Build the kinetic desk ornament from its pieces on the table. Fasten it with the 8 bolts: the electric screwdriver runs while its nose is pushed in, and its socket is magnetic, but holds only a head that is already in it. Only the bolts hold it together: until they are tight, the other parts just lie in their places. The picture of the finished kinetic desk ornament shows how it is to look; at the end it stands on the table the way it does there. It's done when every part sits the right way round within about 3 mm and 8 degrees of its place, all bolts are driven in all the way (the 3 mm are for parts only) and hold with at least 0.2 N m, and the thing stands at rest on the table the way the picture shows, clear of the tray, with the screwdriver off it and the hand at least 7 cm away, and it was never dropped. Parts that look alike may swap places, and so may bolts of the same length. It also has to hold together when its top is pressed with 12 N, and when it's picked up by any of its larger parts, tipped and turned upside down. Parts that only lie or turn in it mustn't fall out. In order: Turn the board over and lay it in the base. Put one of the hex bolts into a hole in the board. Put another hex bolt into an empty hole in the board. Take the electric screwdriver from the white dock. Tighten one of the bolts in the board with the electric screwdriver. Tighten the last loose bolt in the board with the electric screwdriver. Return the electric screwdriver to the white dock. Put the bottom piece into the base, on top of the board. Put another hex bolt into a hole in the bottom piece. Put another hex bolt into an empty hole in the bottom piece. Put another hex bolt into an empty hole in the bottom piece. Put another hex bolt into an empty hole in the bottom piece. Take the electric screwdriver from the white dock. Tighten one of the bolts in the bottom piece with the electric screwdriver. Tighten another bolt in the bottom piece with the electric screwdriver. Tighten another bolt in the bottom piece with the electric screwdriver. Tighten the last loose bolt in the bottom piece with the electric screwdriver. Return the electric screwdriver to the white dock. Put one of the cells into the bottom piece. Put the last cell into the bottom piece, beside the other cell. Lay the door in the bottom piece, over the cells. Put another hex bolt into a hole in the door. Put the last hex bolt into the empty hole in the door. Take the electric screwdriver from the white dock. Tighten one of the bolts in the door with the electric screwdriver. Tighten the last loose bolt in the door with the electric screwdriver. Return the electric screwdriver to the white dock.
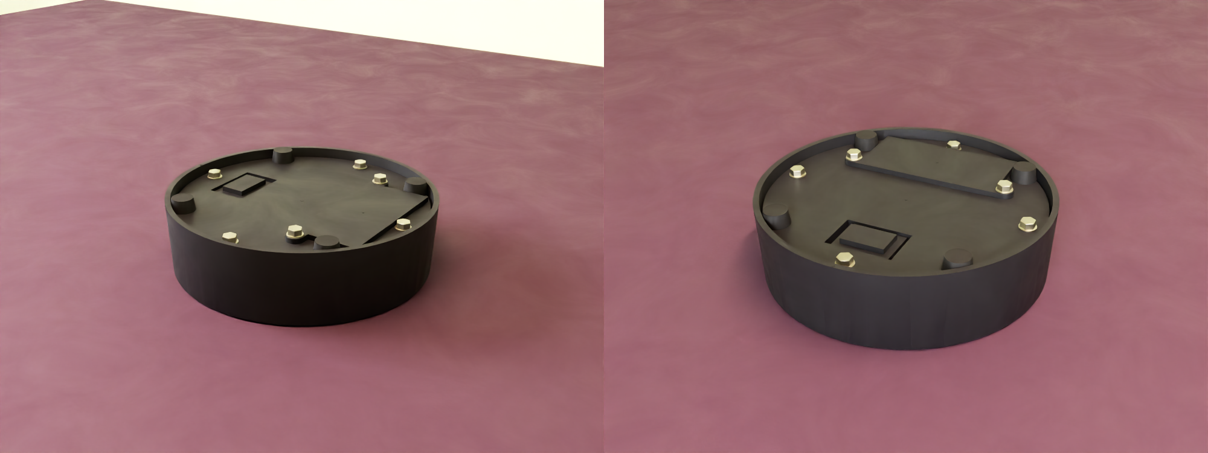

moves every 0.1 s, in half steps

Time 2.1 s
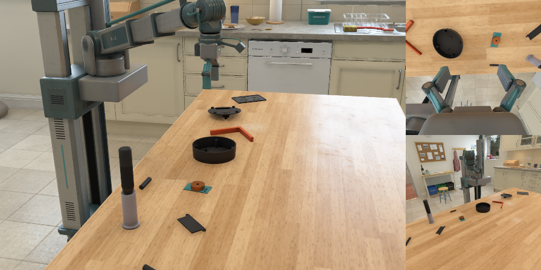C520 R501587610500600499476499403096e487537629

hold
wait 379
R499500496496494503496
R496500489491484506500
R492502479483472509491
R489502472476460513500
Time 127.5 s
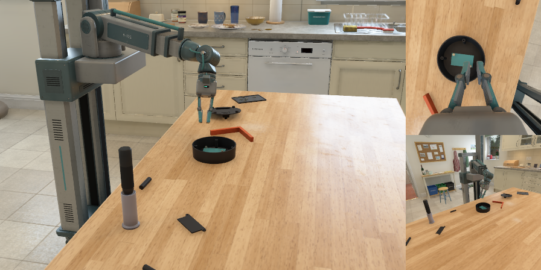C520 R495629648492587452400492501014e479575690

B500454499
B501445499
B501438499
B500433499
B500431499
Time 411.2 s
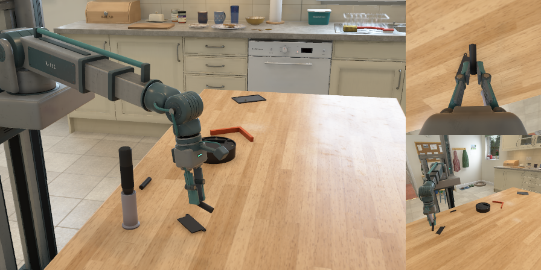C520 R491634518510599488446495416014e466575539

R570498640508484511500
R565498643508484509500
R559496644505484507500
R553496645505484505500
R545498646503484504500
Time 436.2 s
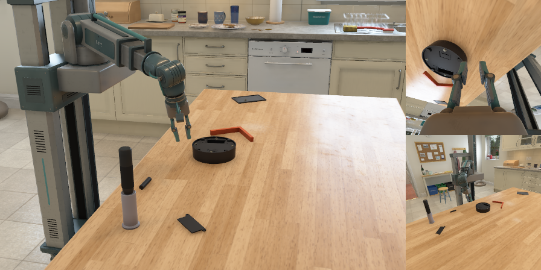C520 R475634621512597521402515486024e455575631

R413506370520540511500
R412508374519538513500
R411512378519538513500
R414516384519536513500
R417524389518534511500
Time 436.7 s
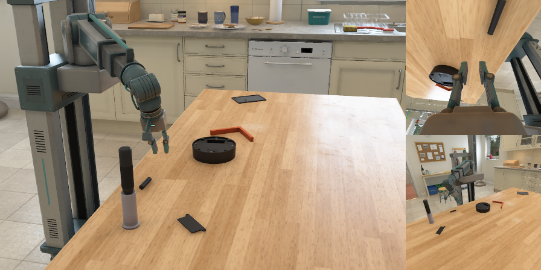C520 R459635598512594531401508513024e442578604

R425538400516532511500
R429554413514528512500
R445568431512522510500
R461574452507514507500
R479568471
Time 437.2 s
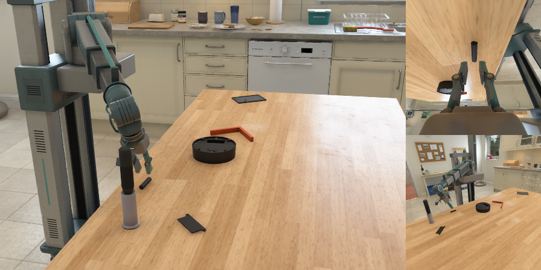C520 R448646583512592537404500528024e433588586

R490552488500504502500
R497534494
hold
hold
R500502500
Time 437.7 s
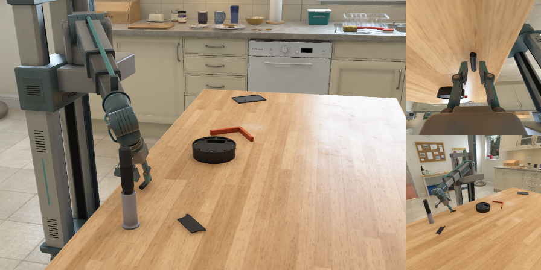C520 R447652582511592537404500530024e432594584

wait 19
R500508500
R500522500
R502530500
R502528500
R502520500
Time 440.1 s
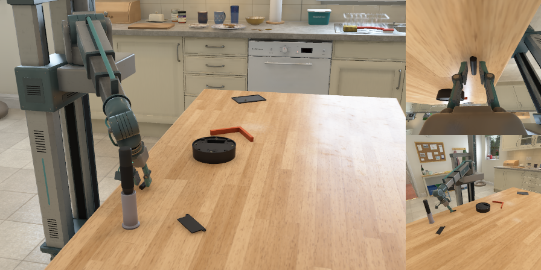C520 R447655582511592537404500530024e432597584

hold
hold
hold
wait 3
R500500500500500500486
hold
